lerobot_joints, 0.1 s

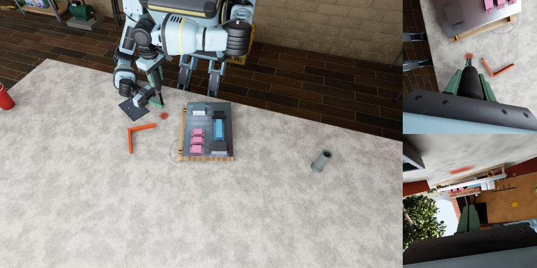R joints 47 25 -36 104 100 -44 114, 472 6 81, 18 98 -9, -98 18 0, 1. L joints 133 15 -91 95 -76 92 -23, 473 14 233, 0 1 -100, 97 -23 0, 37. Torso joints 374. Base. Camera 1093 458 857, -55 -23 -81, -34 94 -3
{"right_j1.pos": 47.1, "right_j2.pos": 25.1, "right_j3.pos": -35.5, "right_j4.pos": 103.8, "right_j5.pos": 100.3, "right_j6.pos": -44.4, "right_j7.pos": 113.9, "right_grip.pos": 1, "left_j1.pos": 133.3, "left_j2.pos": 15.0, "left_j3.pos": -90.5, "left_j4.pos": 94.6, "left_j5.pos": -76.4, "left_j6.pos": 92.4, "left_j7.pos": -23.4, "left_grip.pos": 34, "t1.pos": 374.0, "forward.pos": 0.0, "left.pos": 0.0, "turn_left.pos": 0.0}

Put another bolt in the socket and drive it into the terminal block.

{"right_j1.pos": 47.1, "right_j2.pos": 25.1, "right_j3.pos": -35.5, "right_j4.pos": 103.8, "right_j5.pos": 100.4, "right_j6.pos": -44.3, "right_j7.pos": 114.0, "right_grip.pos": 0, "left_j1.pos": 133.3, "left_j2.pos": 15.0, "left_j3.pos": -90.5, "left_j4.pos": 94.7, "left_j5.pos": -76.4, "left_j6.pos": 92.4, "left_j7.pos": -23.4, "left_grip.pos": 25, "t1.pos": 374.1, "forward.pos": 0.0, "left.pos": -0.1, "turn_left.pos": 0.0}
